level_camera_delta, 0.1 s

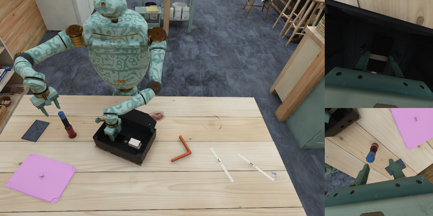R -538 823 669, 1 100 0, -60 0 -80, 56. L -244 1051 670, -2 100 1, 38 0 93, 51. Base. Camera 1083, 3 76 65, 100 -4 0

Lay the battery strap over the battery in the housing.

R500500500500500500500 L500501500500500500497 B500500500
